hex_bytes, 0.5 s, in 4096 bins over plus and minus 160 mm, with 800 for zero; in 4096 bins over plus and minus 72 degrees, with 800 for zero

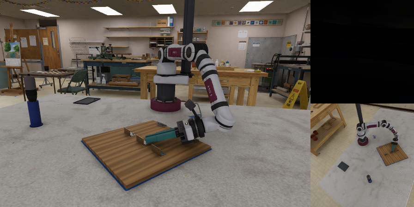R -15 267 562, -96 28 2, -3 -1 -100, 6. Camera 295, 0 26 97, 100 -2 0

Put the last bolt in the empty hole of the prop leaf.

7E28007F7800800800DB2
